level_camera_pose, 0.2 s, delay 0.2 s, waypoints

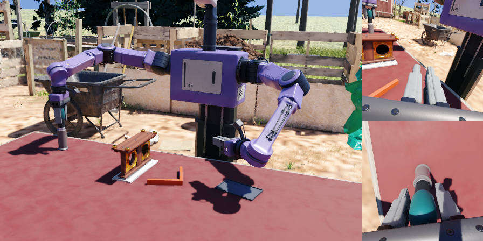R -533 449 1558, 0 100 1, -13 1 -99, 45. L 147 432 1255, -53 10 84, 84 0 54, 11. Base. Camera 593, 1 27 96, 100 -2 0
R367612640500600501487501401045 L537608564447510584584500554011 B500500500

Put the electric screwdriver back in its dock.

R367607639500600501487501401060
